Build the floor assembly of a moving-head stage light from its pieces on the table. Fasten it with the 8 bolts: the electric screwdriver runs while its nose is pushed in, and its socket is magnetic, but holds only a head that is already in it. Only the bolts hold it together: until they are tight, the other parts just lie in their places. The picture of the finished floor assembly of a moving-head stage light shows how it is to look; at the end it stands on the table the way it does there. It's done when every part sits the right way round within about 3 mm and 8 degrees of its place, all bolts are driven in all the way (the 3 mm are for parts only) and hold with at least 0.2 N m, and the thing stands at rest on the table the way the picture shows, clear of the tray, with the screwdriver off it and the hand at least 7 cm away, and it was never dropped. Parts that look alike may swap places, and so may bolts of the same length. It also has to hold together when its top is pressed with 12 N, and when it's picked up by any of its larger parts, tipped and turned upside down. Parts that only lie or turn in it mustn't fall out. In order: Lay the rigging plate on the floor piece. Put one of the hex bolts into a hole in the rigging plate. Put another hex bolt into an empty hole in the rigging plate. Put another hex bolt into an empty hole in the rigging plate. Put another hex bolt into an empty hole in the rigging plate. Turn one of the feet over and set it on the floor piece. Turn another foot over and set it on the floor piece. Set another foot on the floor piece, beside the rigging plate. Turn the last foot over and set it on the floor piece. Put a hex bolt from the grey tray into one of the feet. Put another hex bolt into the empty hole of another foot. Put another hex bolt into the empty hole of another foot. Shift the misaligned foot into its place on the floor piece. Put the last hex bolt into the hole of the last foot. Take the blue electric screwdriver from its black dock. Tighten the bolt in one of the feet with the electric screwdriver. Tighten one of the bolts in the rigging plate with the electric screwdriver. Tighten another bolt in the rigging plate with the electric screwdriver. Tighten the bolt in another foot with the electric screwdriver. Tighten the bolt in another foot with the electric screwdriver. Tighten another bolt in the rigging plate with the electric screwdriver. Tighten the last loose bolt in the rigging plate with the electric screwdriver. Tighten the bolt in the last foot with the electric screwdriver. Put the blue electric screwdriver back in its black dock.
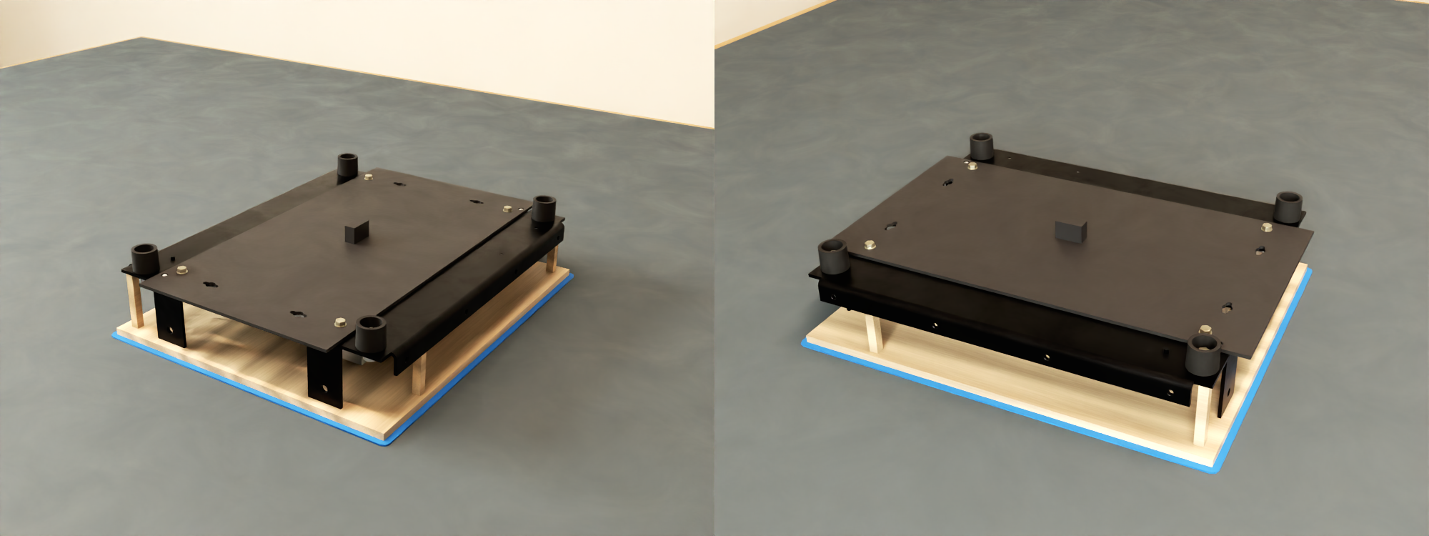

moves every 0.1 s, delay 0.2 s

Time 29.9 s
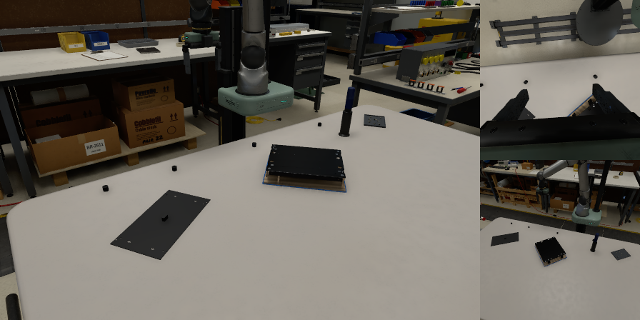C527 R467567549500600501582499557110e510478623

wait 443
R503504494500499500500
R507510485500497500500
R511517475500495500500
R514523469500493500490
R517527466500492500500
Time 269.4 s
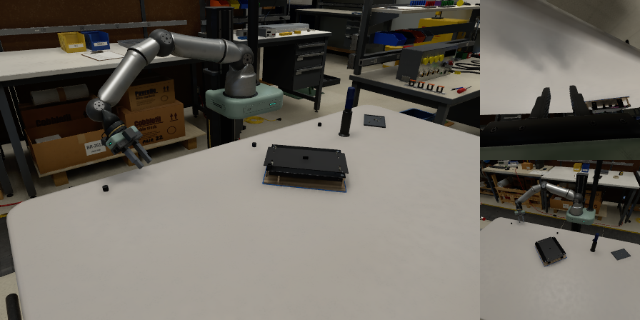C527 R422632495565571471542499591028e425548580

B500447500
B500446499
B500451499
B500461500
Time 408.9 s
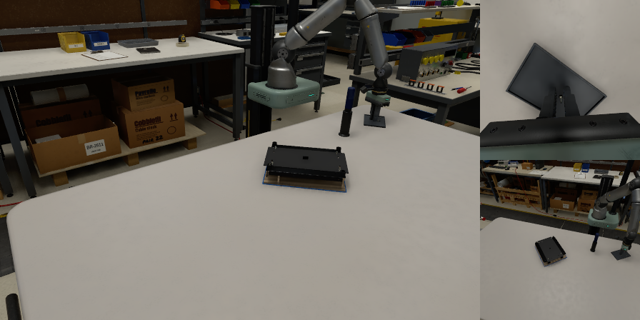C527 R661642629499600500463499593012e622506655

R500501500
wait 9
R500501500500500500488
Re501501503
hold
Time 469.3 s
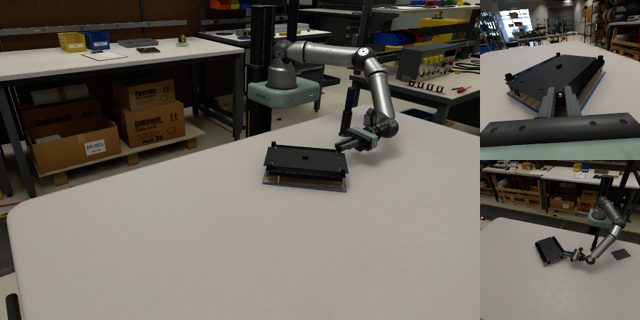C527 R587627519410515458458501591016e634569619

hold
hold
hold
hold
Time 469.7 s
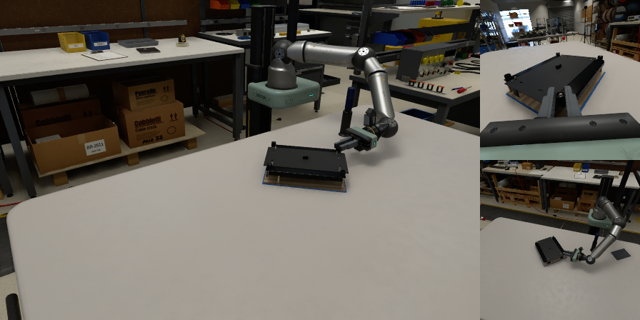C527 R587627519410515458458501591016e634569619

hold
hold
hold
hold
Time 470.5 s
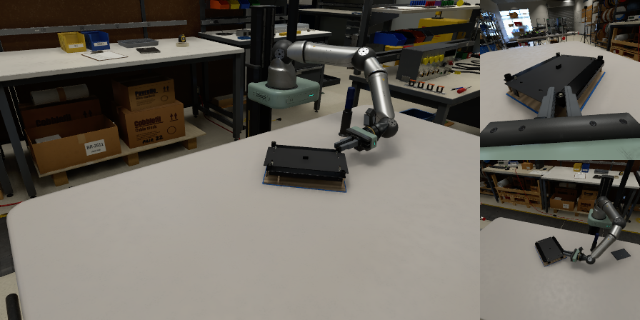C527 R587627519410515458458501591016e634569619

hold
hold
hold
hold
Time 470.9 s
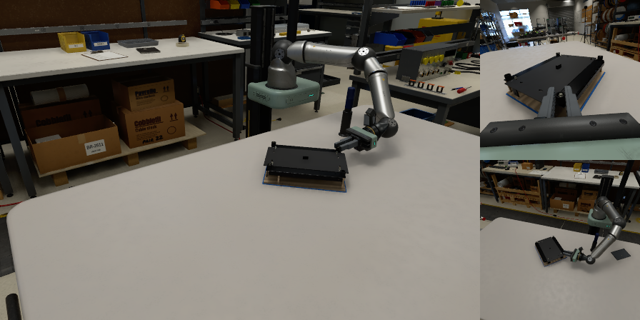C527 R587627519410515458458501591016e634569619

hold
hold
hold
hold
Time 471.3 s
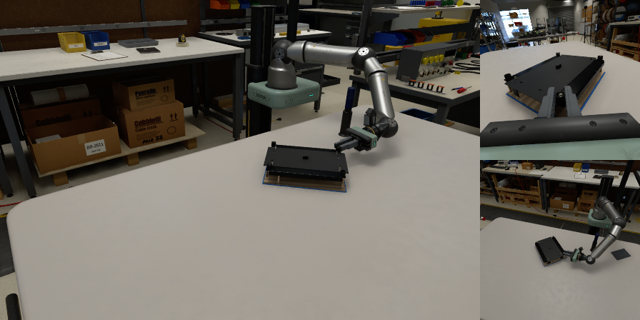C527 R587627519410515458458501591016e634569619

hold
hold
hold
hold
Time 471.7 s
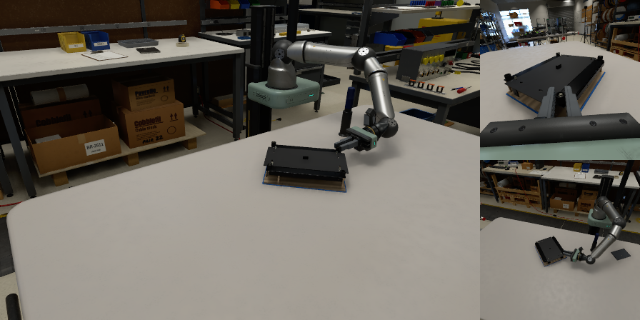C527 R587627519410515458458501591016e634569619

hold
hold
hold
hold
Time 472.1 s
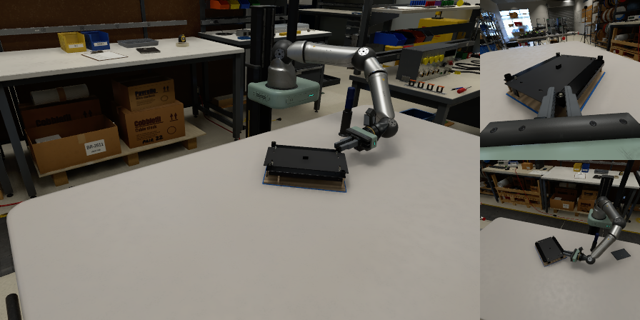C527 R587627519410515458458501591016e634569619

hold
hold
hold
hold
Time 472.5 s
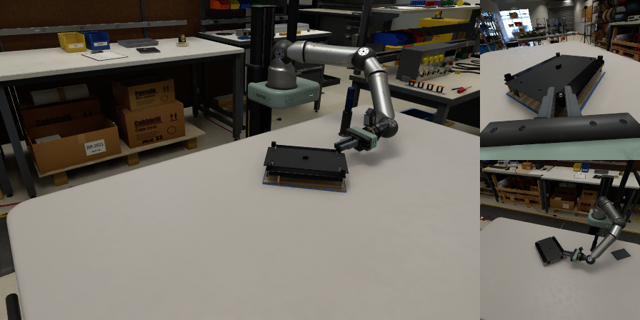C527 R587627519410515458458501591016e634569619

hold
hold
hold
hold
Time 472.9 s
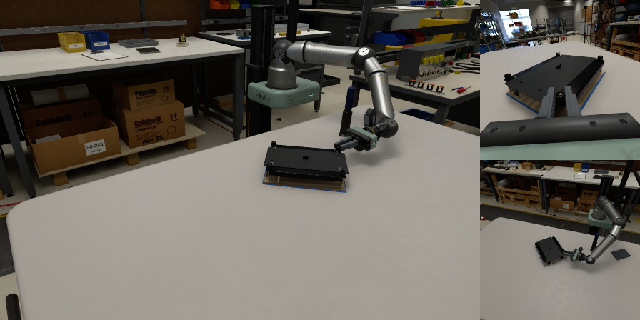C527 R587627519410515458458501591016e634569619

hold
hold
hold
hold
hold
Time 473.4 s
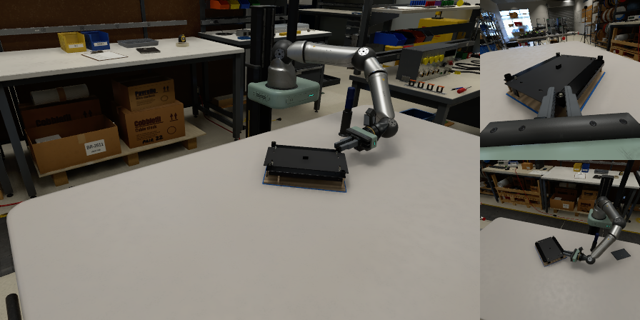C527 R587627519410515458458501591016e634569619

hold
hold
R500500500500500500515
R500500500500500500509
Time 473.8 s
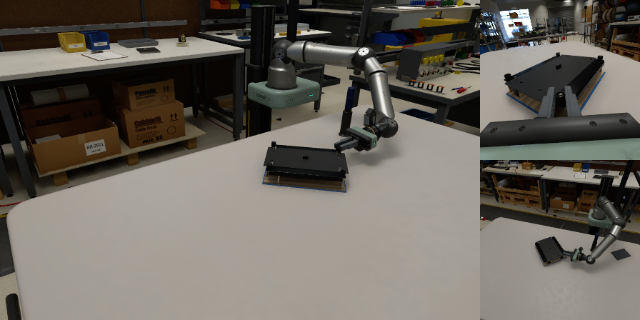C527 R587627519410515458458501591016e634569619

hold
hold
hold
hold
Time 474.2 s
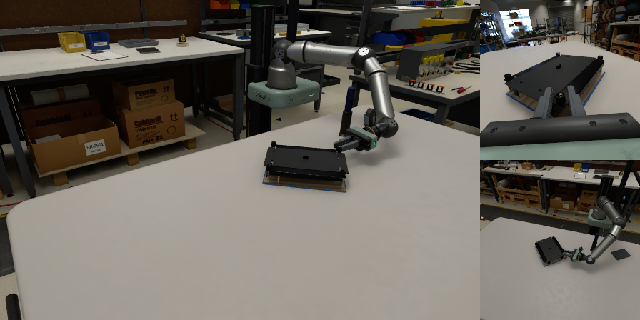C527 R587627519410515458458501591025e634569619

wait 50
R501493501
R502484503501501499500
R510483515502502494500
R521489531504504489500e507466519
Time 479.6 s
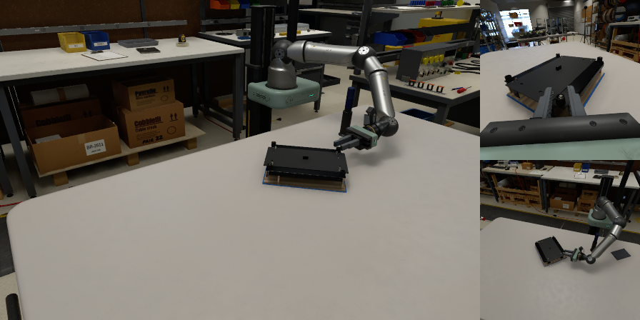C527 R587624519410515458458501591025e634568620

R528496541506506487500
R529502543507507486503
R529504542506507485500
R530505542506507485494
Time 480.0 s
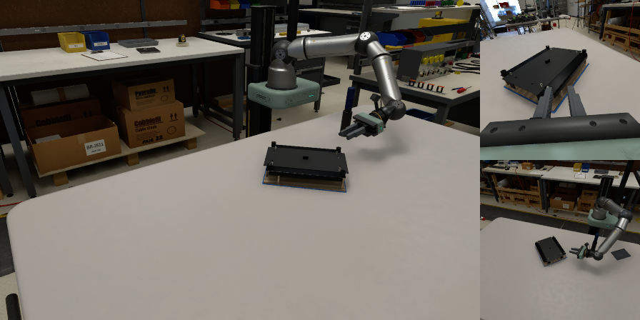C527 R598621535412536467466501594028e636550629

R529505543506507485500
R528505543505507485500e497472516
R529506543504507484500
R530506544504507484497
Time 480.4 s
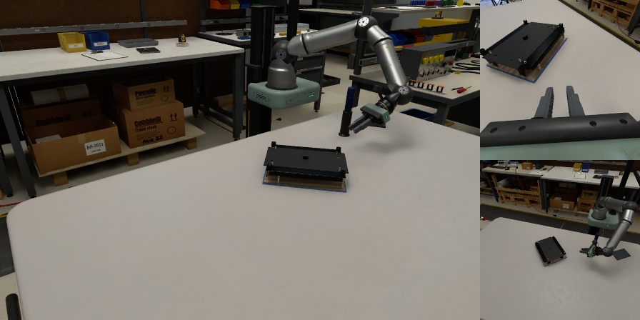C527 R611623554421557479475501597022e635536636

R530506543504507484500
R530506542504507484500
R530506541503506484500e492479515
R531506542503506484497
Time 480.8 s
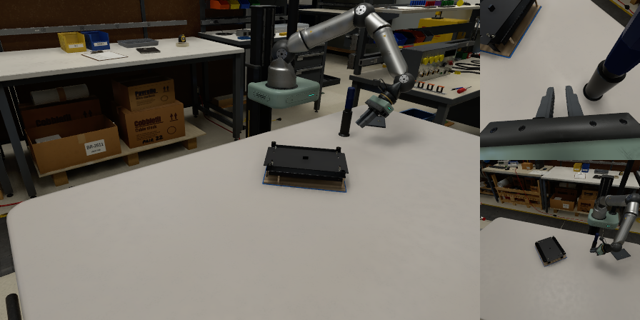C527 R623625570433573488484501599019e633527641

R532506542503507484500
R532506541502507484500
R533505542501507484500
R533504542501506484496e491483516
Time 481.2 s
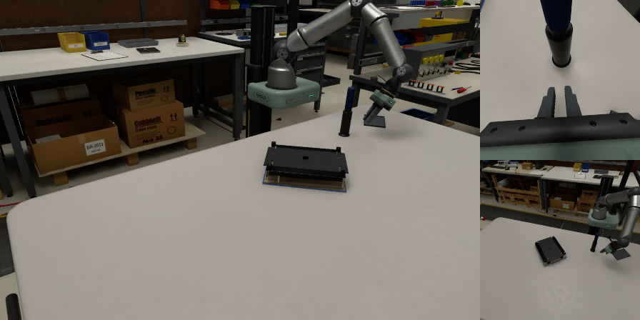C527 R637628589452588497494500600016e629518647

R533503541501506484500
R534503542501506484500
R533504542500506484500
R531504540500507484500
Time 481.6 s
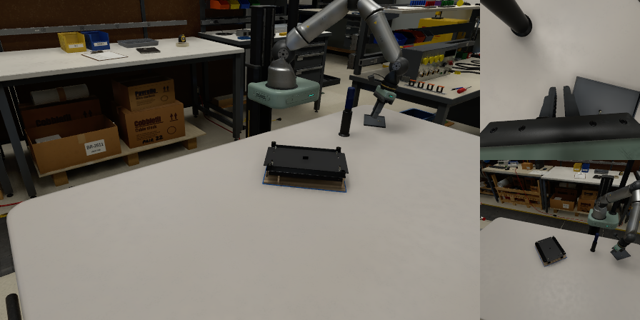C527 R652630607475597501503500600012e625510654

R526503534500506487500e494491514
R520501525499504490500
R512501515499502494500
hold
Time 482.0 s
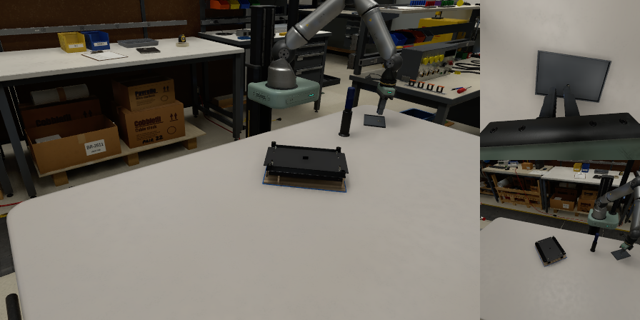C527 R665631623496600501512500599012e621505661

hold
R500500500
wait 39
R498504500500501500500
R496510501500503500500
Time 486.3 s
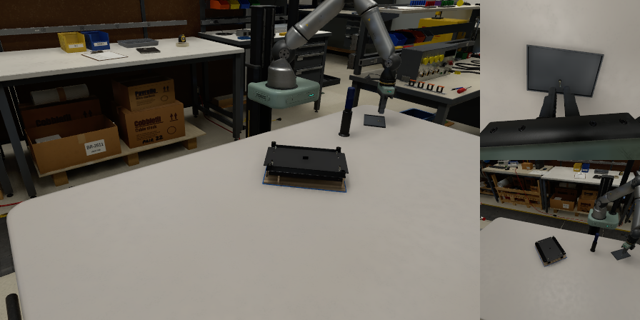C527 R667631626499600500513500599012e621504663

R495515501500504500500
R494517501500504500500
R496516500
R499513500
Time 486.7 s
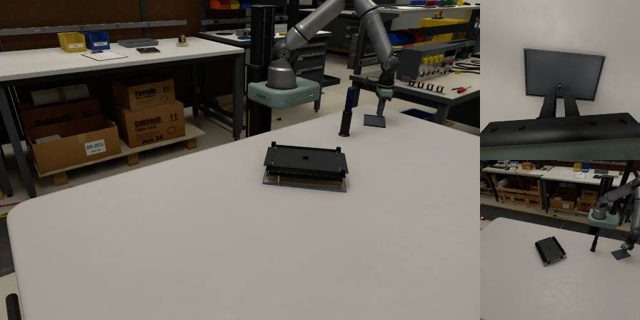C527 R665635626499600500517500599012e622506662

R500510500
R500507500
R500505500
hold
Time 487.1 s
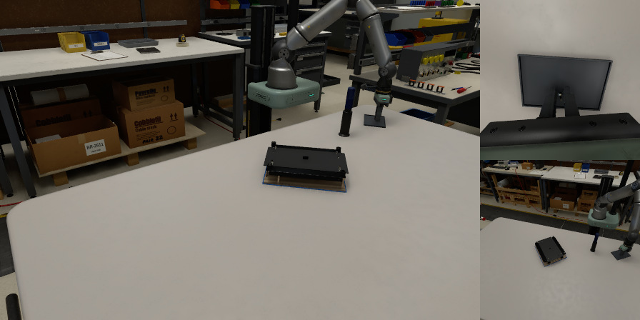C527 R664641626499600500519500598012e625509660

hold
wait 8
R500501500500501500488
hold
R500501500500500500500
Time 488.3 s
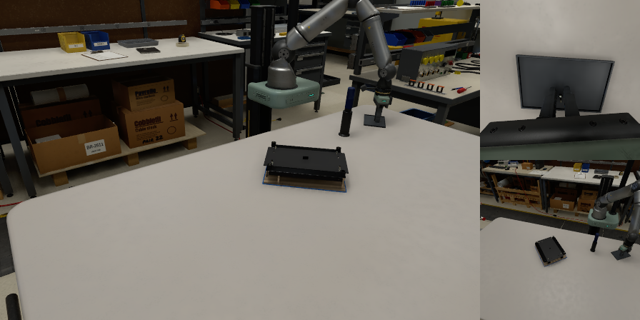C527 R664642626499600500519500598012e625509660

hold
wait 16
R500499500
R500490499
R499480496501504502500
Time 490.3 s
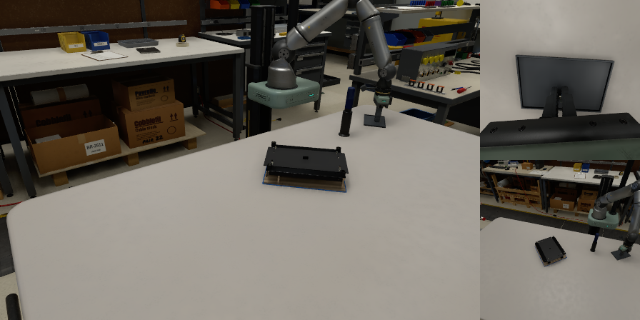C527 R664642626500600500520500598006e625509660

R496477483502515507500
R495481470504527512500e510511499
R494487464507532514500
R494490463508533513500
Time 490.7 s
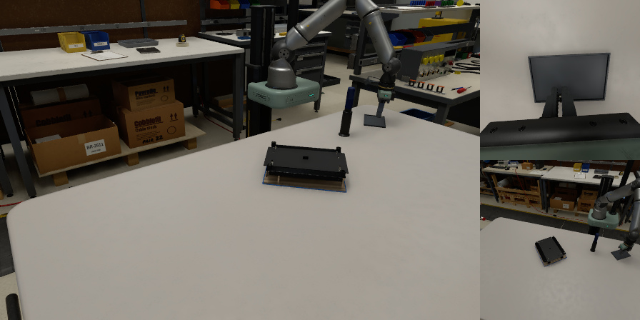C527 R663634621493600503535500594006e624507661

R494492462510534512500
R496493464512534511500
R497494464513534509500
R498495465514534507500
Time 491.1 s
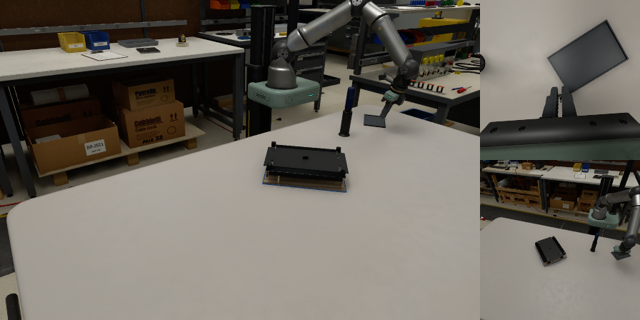C527 R661630604480595524577500564006e630517651

R498495464515534505500e494530451
R500495464516534503500
R501494464516534501500
R502494462516534499500
